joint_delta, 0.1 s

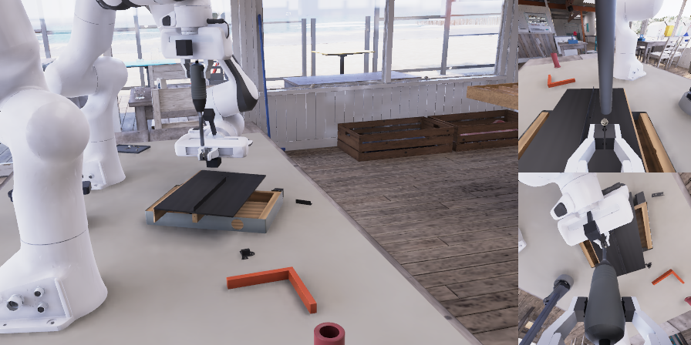R joints 29 -14 20 129 6 65 3, 362 10 361, -1 0 -100, 68 -73 0, 38. L joints 54 27 -32 139 93 97 17, 366 18 145, -42 -90 -11, -91 43 0, 2. Camera 260 -1189 486, 19 93 -31, 98 -21 -4

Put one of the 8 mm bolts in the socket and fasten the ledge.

R500498499504501498499462 L500500500500500500500501
